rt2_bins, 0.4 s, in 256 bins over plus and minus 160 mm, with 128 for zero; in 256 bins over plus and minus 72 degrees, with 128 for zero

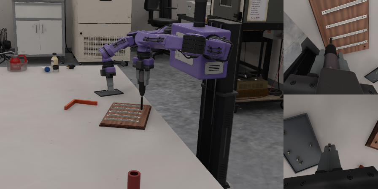R 457 -229 49, -5 23 -97, -3 97 23, 3. L 392 73 163, 0 0 -100, 57 -82 0, 32. Base. Camera 1130 1771 667, -38 -88 -29, -92 39 4

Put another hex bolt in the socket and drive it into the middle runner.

0 119 193 129 146 168 75 240 128 128 128 128 128 128 196 128 128 128
